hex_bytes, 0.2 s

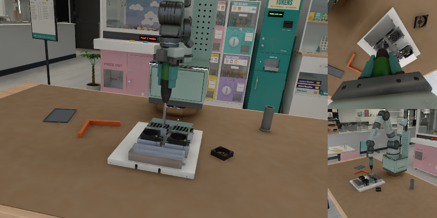R 25 214 885, 0 100 0, 74 0 -67, 37. Camera 428, 2 33 94, 100 -7 0

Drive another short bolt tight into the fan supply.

7FB7FE7DD800800800FF4
